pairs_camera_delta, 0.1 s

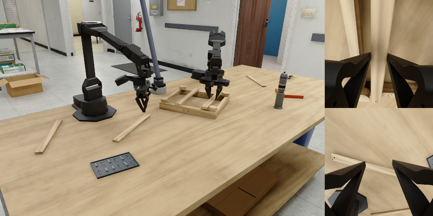R -79 -2 1068, 1 93 36, -6 36 -93, 50. L 273 -55 1347, 0 93 38, -89 -18 43, 28. Camera 512, 0 -93 -37

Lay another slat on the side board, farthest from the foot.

R: position x=-41 y=+15 z=-18 rotation rx=+0.2 ry=+7.2 rz=+3.1 | L: grip=-10
